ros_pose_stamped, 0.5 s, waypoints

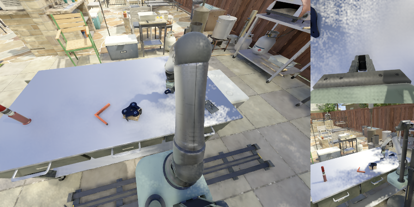R 540 -140 77, 3 -22 -97, -71 68 -18, 20. Base. Head -13 52. Camera 6 133 651, 60 -14 -78, -23 -97 0
pose: {position: {x: 0.5400, y: -0.1401, z: 0.0766}, orientation: {x: 0.382, y: -0.917, z: 0.110, w: 0.029}}
gripper: {position: 0.0199}
base: {forward: 0.0000, left: 0.0000, turn_left: 0.000}
head: {pan: -0.234, tilt: 0.902}

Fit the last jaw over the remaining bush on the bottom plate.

pose: {position: {x: 0.5357, y: -0.1190, z: 0.0985}, orientation: {x: 0.457, y: -0.816, z: 0.246, w: 0.255}}
gripper: {position: 0.0089}
base: {forward: 0.0000, left: 0.0002, turn_left: 0.000}
